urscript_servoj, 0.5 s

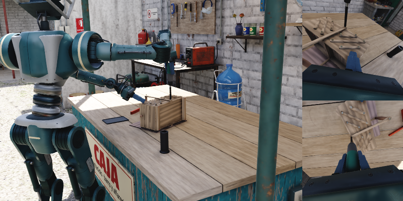R joints 79 68 -66 88 -103 97 -128, 494 -456 326, 14 -10 -99, 58 82 0, 32. L joints 66 -12 -102 62 -94 12 -17, 421 -311 169, 12 -87 -47, -99 -13 -1, 0. Torso joints 469. Base. Camera -1197 -972 599, 91 34 -24, 35 -94 -3
servoj([1.3716, 1.1871, -1.1556, 1.5342, -1.7965, 1.6936, -2.2275]) # right
rq_move(181) # right
servoj([1.1456, -0.2062, -1.7739, 1.0748, -1.6341, 0.2128, -0.2924]) # left
rq_move(255) # left
set_torso([0.469])
set_base([0.000, 0.000, 0.0000])

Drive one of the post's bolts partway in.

servoj([1.3808, 1.1870, -1.1503, 1.5314, -1.7929, 1.7059, -2.2318]) # right
rq_move(255) # right
servoj([1.1460, -0.2069, -1.7744, 1.0741, -1.6351, 0.2138, -0.2908]) # left
set_base([0.000, 0.000, 0.0001])
